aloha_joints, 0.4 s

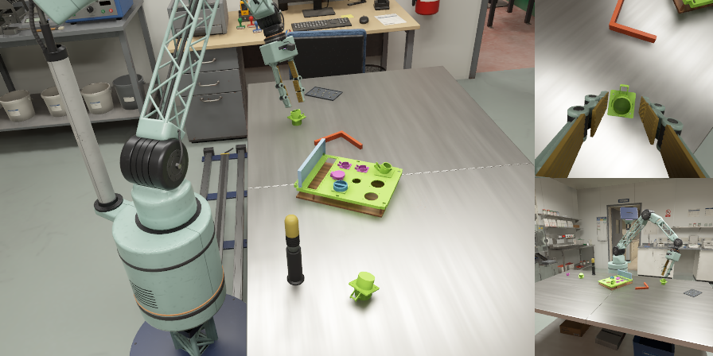R joints -10 43 91 -23 59 -47, 816 27 870, -13 -36 -92, -94 33 1, 58. Torso joints 6. Base. Camera -683 -901 1708, 66 49 -57, 54 -84 -9
[-0.176, 0.749, 1.596, -0.395, 1.036, -0.818, 0.33, 0.006, 0.000, 0.000, 0.000]

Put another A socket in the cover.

[-0.169, 0.773, 1.615, -0.408, 0.991, -0.804, 0.33, 0.006, 0.000, 0.000, 0.000]
